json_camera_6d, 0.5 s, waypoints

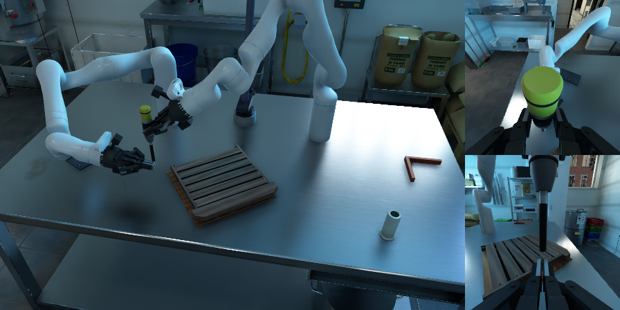R -283 33 1247, 98 20 -8, -19 60 -78, 2. L -246 -85 1147, -80 41 43, 11 -61 79, 31. Camera 914, 0 -79 -61
{"right": {"position": [-0.283, 0.033, 1.247], "rotation": [0.107, -0.775, -0.623, -0.191, 0.599, -0.778], "gripper": 0.002}, "left": {"position": [-0.246, -0.085, 1.147], "rotation": [-0.584, -0.678, -0.446, 0.105, -0.608, 0.787], "gripper": 0.031}}

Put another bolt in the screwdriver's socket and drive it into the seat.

{"right": {"position": [-0.283, 0.033, 1.246], "rotation": [0.107, -0.775, -0.623, -0.191, 0.599, -0.778], "gripper": 0.000}, "left": {"position": [-0.247, -0.078, 1.153], "rotation": [-0.584, -0.678, -0.446, 0.105, -0.608, 0.787], "gripper": 0.000}}
